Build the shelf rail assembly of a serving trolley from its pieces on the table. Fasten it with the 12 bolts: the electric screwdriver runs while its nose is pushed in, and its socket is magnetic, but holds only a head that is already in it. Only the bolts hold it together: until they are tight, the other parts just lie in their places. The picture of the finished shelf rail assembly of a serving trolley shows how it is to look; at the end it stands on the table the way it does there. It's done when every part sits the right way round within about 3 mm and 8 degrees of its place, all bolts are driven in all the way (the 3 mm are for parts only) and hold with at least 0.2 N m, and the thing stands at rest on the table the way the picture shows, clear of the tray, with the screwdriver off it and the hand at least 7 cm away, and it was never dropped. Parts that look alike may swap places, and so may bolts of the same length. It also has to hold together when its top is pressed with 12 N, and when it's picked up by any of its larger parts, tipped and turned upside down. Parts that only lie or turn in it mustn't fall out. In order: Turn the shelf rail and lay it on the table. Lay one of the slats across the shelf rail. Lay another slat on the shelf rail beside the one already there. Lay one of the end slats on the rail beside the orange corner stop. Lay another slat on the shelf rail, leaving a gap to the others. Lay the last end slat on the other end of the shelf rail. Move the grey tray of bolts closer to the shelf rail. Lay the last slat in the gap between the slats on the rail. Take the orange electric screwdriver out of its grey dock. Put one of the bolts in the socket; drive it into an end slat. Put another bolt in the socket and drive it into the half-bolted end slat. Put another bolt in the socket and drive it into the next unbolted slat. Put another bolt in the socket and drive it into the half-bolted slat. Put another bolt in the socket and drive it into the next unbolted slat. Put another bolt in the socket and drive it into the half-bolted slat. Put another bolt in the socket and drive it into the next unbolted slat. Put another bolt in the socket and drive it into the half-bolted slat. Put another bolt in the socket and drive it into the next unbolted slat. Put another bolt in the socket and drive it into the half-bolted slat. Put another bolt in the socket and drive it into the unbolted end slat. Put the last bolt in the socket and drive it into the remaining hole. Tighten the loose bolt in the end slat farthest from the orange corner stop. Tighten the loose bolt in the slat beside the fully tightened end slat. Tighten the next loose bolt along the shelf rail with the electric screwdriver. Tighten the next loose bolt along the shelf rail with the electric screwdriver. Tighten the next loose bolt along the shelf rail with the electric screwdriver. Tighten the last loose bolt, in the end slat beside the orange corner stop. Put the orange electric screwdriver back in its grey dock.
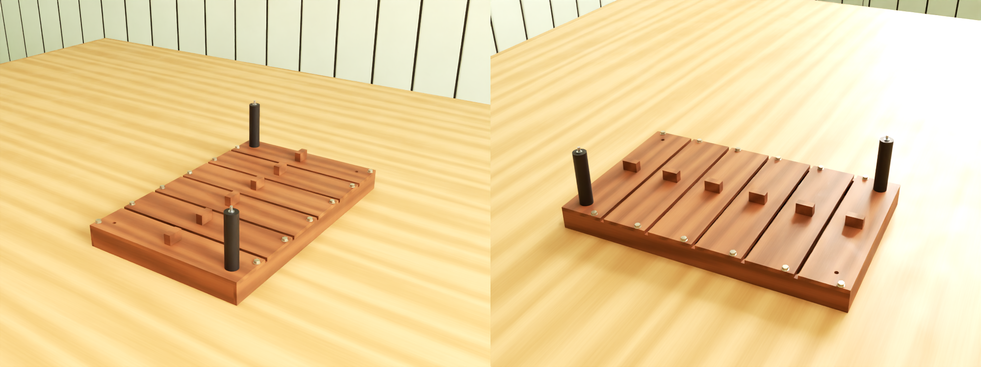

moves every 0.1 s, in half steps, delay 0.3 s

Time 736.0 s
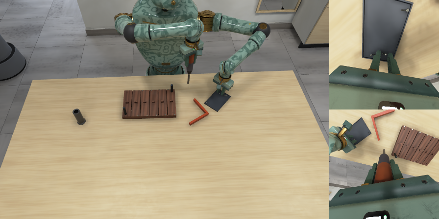C555 R532727481500600498414499449034e460685493 L580793489499600501430499571019e632716535

L504496501500590500500
L504494500500588500497
L502494501500582500500
R499496502 L502494501500572500500e503506503
L502496501500552500500
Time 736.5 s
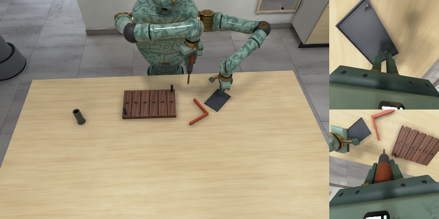C555 R532727481500600498414499449034e460685493 L582792489500600501502499600013e631714535

L502498501500532500500
L500496500500516500500
L499498502500504500503
hold
hold
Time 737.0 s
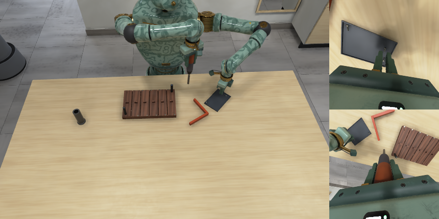C555 R532727480500600498414499449034e460686493 L585791488500600501555499583010e632715536

L499500502
L499500502500500500503
L499498502500500500497
hold
hold
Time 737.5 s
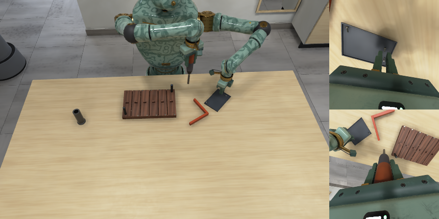C555 R532727481500600498414499449034e460686493 L585791488500600501557499582013e632715536

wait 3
L500500500500500500503
hold
L499498502500500500497
L499498502500500500497
hold
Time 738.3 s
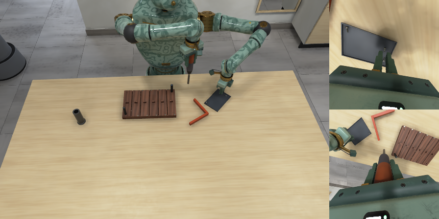C555 R532727481500600498414499449034e460686493 L585791488500600501557499582012e632715536

hold
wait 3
L499498502498500499503
L499502502
L498506499500500500497
L500512500
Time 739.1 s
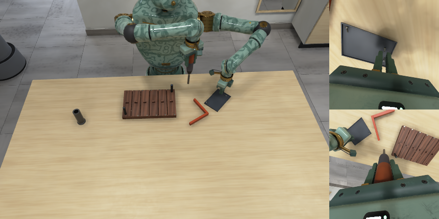C555 R532727481500600498414499449034e460686493 L585791488500600502557499582010e632715536

L502518501
L501518503
L501514503
L500508500
L500506500
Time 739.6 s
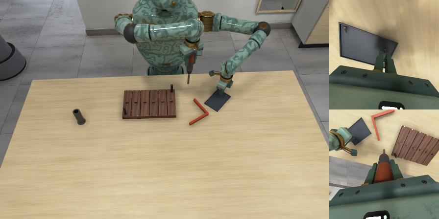C555 R532727481500600498414499449034e460686493 L585794488500600501557499582007e632715535

L499504502
L501502503
hold
hold
L501502503500500500493
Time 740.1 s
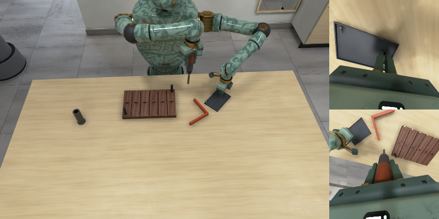C555 R532727481500600498414499449034e460686493 L585796488500600501557499582007e632716534

hold
hold
hold
hold
hold
hold
